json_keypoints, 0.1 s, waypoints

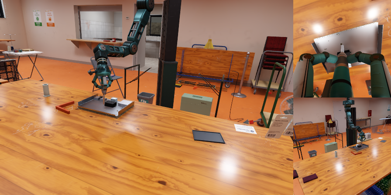R 358 360 146, -2 -1 -100, 27 -96 0, 24, tips 0 -21 135, 18 10 134, -17 10 133. Base. Camera 231 1474 494, -12 -93 -34, -99 11 5
{"arm": {"points": [359.4, 361.1, 266.4, 351.6, 381.5, 146.4, 363.4, 338.8, 146.5], "thumb": [0.0, -20.9, 134.6], "index": [17.9, 10.4, 133.9], "middle": [-17.1, 9.9, 133.5]}, "base": [0.0, 0.0, 0.000]}

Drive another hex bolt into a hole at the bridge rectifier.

{"arm": {"points": [362.4, 368.1, 264.3, 357.3, 381.3, 144.3, 363.8, 353.1, 144.4], "thumb": [0.0, -9.1, 125.7], "index": [5.8, 14.3, 128.9], "middle": [-2.6, -7.8, 117.4]}, "base": [0.0, 0.0, 0.001]}
